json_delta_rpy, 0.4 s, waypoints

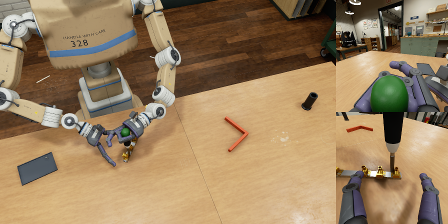R 534 -48 51, 59 66 -47, 75 -66 0, 126, tips 0 -75 146, 0 74 147. L 584 -85 186, 37 -93 2, -93 -37 -2, 0, tips 0 2 139, 0 18 63. Base. Camera 1153 -101 1131, -54 24 -81, 39 92 1

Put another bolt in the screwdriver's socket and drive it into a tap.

{"right": {"position": {"x": 0.1, "y": 0.0, "z": 0.0}, "thumb": {"thumb_x": 0.0, "thumb_y": 0.1, "thumb_z": 0.0}, "index": {"index_x": 0.0, "index_y": -0.1, "index_z": 0.1}}, "left": {"position": {"x": -0.1, "y": 0.0, "z": -5.2}, "rotation": {"roll": 0.0, "pitch": 0.1, "yaw": 0.0}, "thumb": {"thumb_x": 0.0, "thumb_y": -5.5, "thumb_z": -1.3}, "index": {"index_x": -4.0, "index_y": -29.0, "index_z": -42.0}}, "base": {"forward": 0.0, "left": -0.1, "turn_left": 0.0}}
